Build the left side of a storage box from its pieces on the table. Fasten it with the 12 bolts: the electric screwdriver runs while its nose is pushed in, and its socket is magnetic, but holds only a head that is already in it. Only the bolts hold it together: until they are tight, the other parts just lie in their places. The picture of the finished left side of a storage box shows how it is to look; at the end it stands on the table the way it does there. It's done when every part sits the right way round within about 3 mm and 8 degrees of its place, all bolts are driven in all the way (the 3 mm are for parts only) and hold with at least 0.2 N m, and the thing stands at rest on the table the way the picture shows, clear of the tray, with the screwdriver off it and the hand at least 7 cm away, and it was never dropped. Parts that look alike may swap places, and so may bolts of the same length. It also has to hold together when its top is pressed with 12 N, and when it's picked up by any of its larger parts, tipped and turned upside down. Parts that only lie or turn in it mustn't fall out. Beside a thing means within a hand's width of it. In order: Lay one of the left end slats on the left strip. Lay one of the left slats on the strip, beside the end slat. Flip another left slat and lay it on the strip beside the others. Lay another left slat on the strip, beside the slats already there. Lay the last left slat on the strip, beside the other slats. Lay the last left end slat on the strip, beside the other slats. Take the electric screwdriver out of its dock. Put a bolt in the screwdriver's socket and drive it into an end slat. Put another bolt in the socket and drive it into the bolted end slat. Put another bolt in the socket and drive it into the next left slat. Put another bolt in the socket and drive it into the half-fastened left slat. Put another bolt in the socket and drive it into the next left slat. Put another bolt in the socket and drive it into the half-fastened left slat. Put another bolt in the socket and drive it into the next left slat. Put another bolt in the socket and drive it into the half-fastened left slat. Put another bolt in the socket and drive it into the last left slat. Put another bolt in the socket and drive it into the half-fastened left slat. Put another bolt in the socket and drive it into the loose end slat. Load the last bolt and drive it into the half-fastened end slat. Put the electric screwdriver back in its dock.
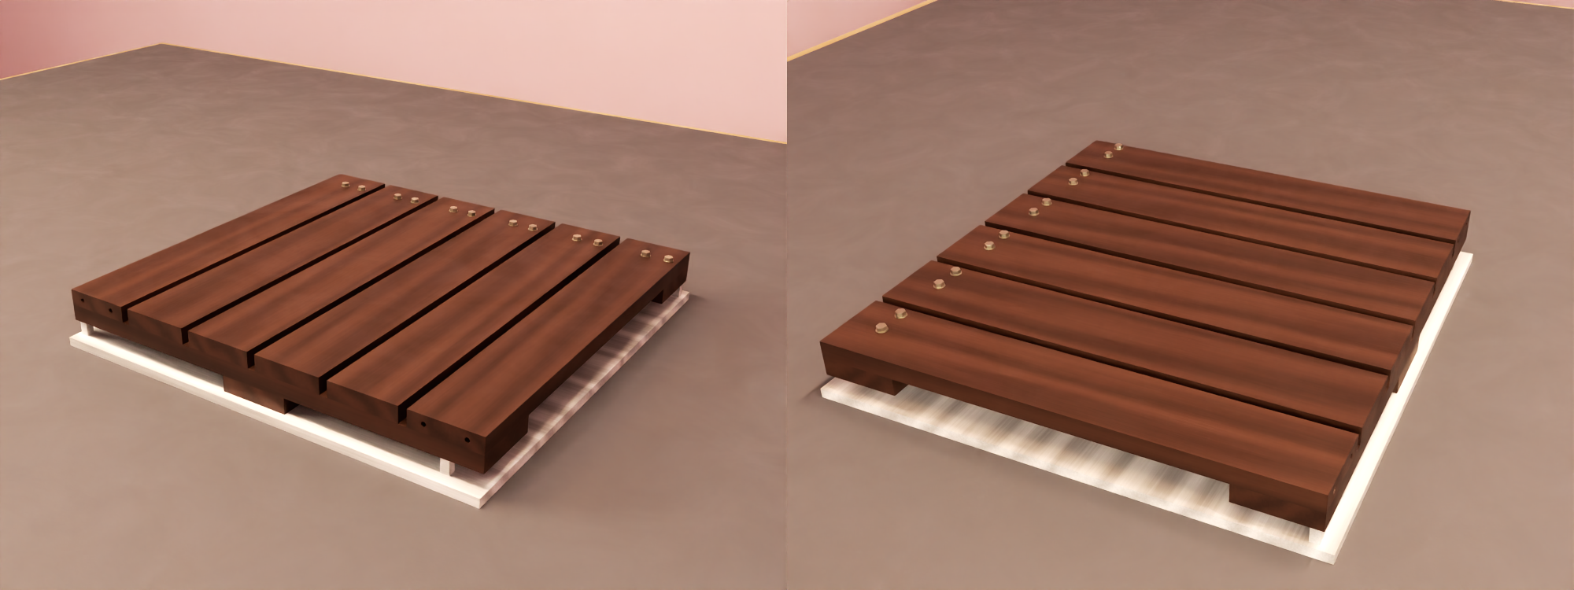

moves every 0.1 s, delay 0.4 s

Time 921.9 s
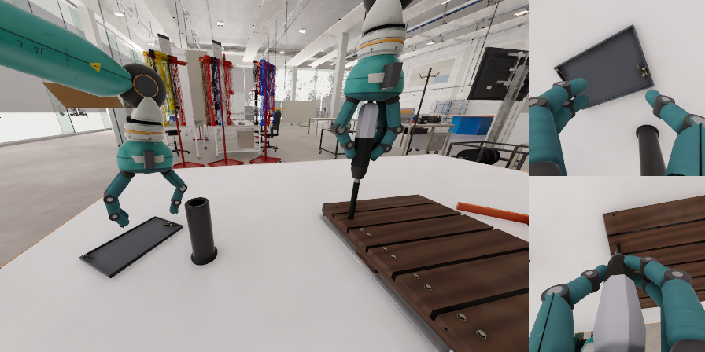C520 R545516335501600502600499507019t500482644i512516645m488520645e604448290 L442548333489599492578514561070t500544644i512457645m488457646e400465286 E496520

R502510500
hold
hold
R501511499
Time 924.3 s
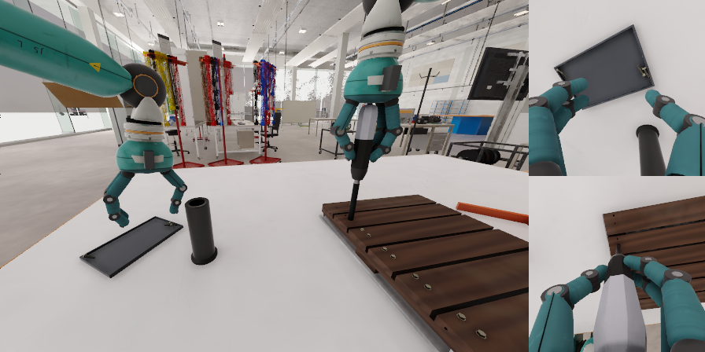C520 R545517335501600502600499508019t500482644i512516645m488520645e604448290 L442548333489599492578514561070t500544644i512457645m488457646e401465286 E496520

hold
hold
hold
hold
hold
Rm500480492
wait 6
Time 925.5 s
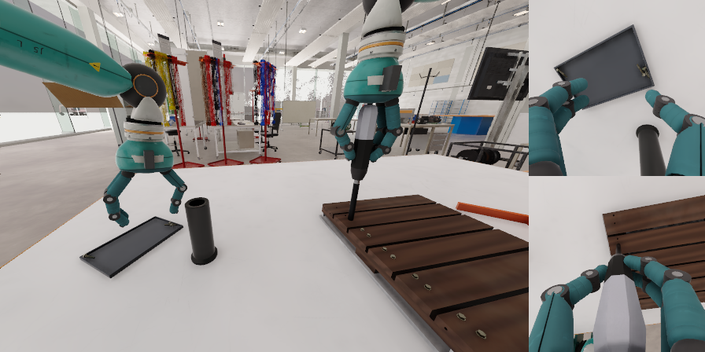C520 R545517335501600503600499507018t500482644i512516645m488520645e605448290 L442548333489599492578514561070t500544644i512457645m488457646e400465286 E496520

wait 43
L500501501
R501510500 L499503503
R501508500 L497507505
R501504499 L495512507
R501500499t500527486i500479491m500479492 L494515508
R500493499m500478492 L494514507
R500487499 L496513503
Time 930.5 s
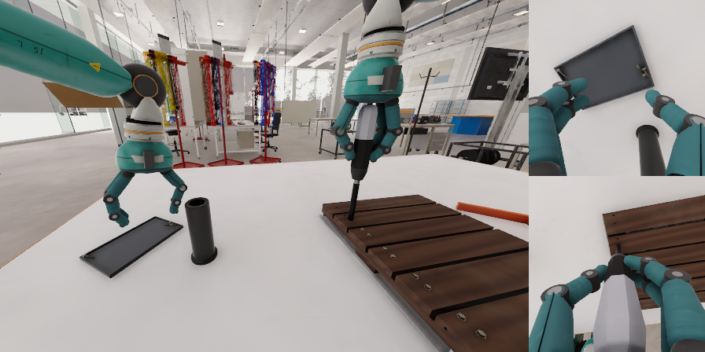C520 R545517335501600502600499507018t500482644i512516645m488520645e604448290 L441548333489599492578514561070t500544644i512457645m488457646e401465286 E496520

R500482501t500528485m500478491 L498511500
R500481501e498489497 L498507499
R500485500 L496504498
R500490500 L495503497
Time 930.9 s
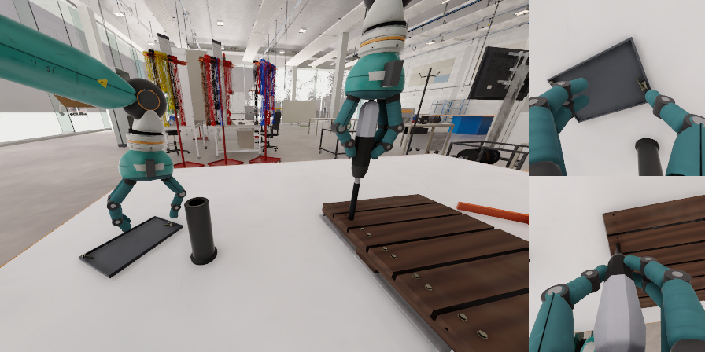C520 R545516334501600502600499507019t500482644i512516646m488520646e605447290 L439554336489599491578514561070t500544644i512457645m488457646e402469286 E496520

R500498500499500500500 L494505494
L492503493
L491503492t500498500
L491502492
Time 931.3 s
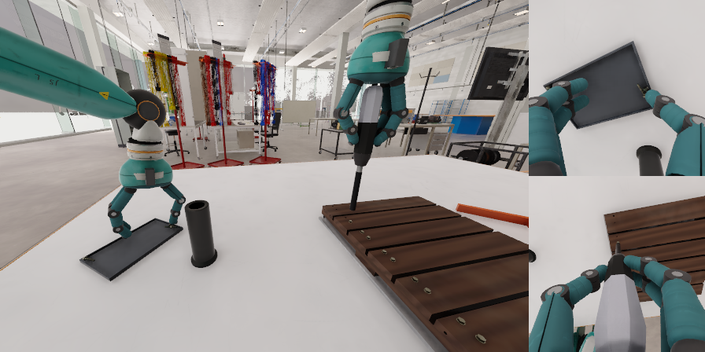C520 R545508330501600503600499507019t500482644i512516646m488520646e605444284 L438556332489599492578514561070t500544644i512457645m488457646e402470282 E496520

L491500493
L492500493
L492500493
L492500493
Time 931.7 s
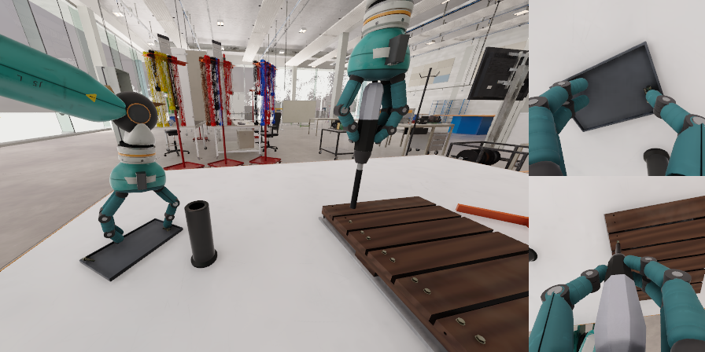C520 R545508330500600502600499507019t500482644i512516646m488520646e604444284 L435558329489599492578513561071t500545644i512457645m488457646e399470280 E496520

L493499494
L495497496
L498494498500499500500t500499499i500501499m500501499
L500491500501496500500t500497496i500504494m500504494
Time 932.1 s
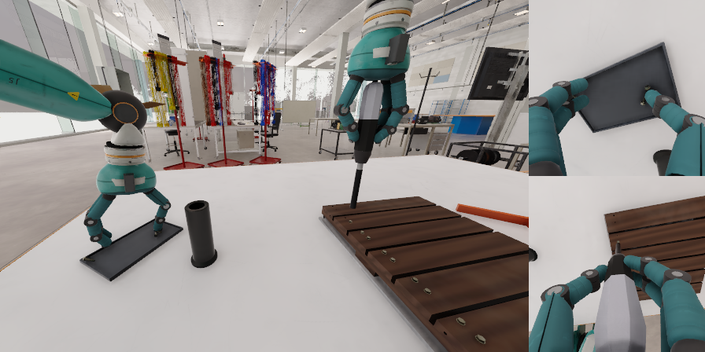C520 R545508330500600502600499507019t500482644i512516646m488520646e605444284 L432557326489599492578514561070t500544644i512457645m488457646e396469278 E496520

L503492501501491499500t500496498i500502500m500502500
L507495502502487499500t500489498i500507499m500507499
L509498504503483499500t500481496i500514498m500514498
L511500504504481499500t500473491i500522494m500522494
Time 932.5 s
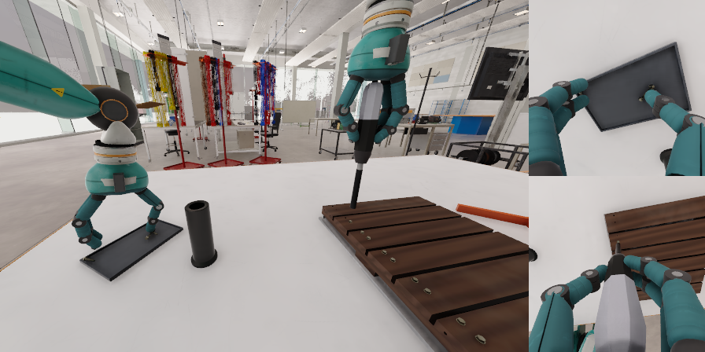C520 R545508330500600502600499507019t500482644i512516646m488520646e605444284 L430556324489599492578514561069t500543644i512457645m488458645e393468276 E496520

L511500504503479499500t500479492i500518495
Rm500477491 L511499504503479499500t500489494i500510496m500510496
L510499504503480499500t500498498i500503498m500503498
L510499503503480498500t500494491i500512484m500512484e502497503
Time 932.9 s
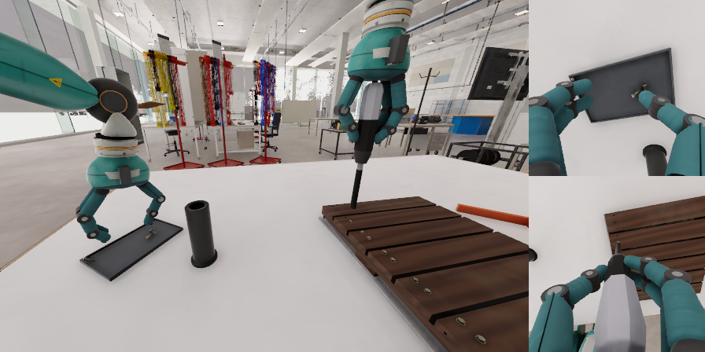C520 R545508330500600502600499507019t500482644i512516646m488520646e605444284 L432553325491599493565511575049t500532640i512466643m488466643e393467276 E496520

L509499504503480498500t500493486i500511485
L509499505502479498500t500500499i500504497m500505497
L510497505502480498500t500505505i500498505m500498505
L509499503502482498500
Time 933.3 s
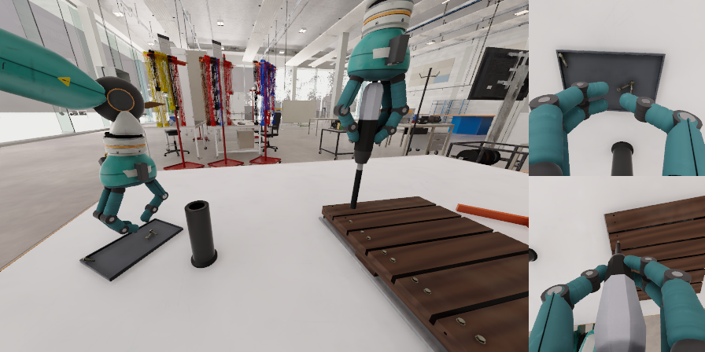C520 R545508330500600502600499507019t500482644i512516646m488520646e605444284 L437553327495600496539506592012t500512632i512483637m488482637e395467277 E496520

L507500502502487499500
L504500501501491499500
L502500501
hold
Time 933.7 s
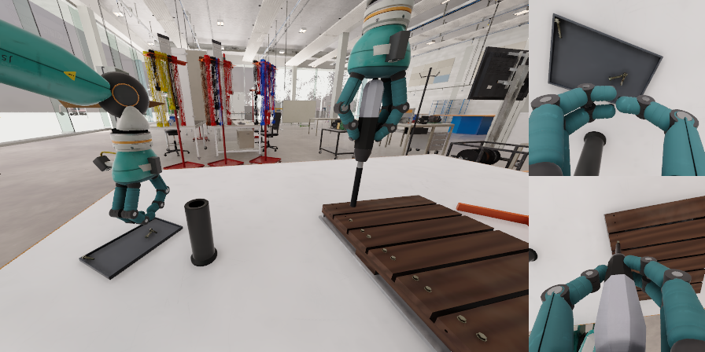C520 R545507330500600502600499507019t500482644i512516646m488520646e605444284 L441552329498600498509502600002t500509627i512490629m488491629e396466278 E496520

L500501500500500500500
hold
hold
hold
